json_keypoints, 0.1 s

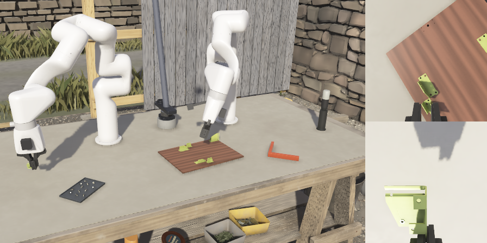R 328 -688 79, -1 6 -100, 27 96 5, 1. L 446 -15 136, 4 -35 -93, -86 47 -21, 10. Camera 1772 -748 765, -84 40 -36, 43 90 1
{"right": {"points": [329.6, -694.7, 199.0, 325.3, -697.8, 78.7, 330.9, -677.9, 79.8]}, "left": {"points": [441.4, 26.9, 248.6, 433.2, -8.4, 133.2, 458.9, -22.5, 139.6]}}

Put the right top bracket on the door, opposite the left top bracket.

{"right": {"points": [356.6, -659.4, 214.9, 351.1, -653.0, 94.8, 350.8, -633.2, 97.5]}, "left": {"points": [431.9, 35.8, 270.7, 426.8, -0.6, 155.5, 446.6, -21.1, 165.0]}}
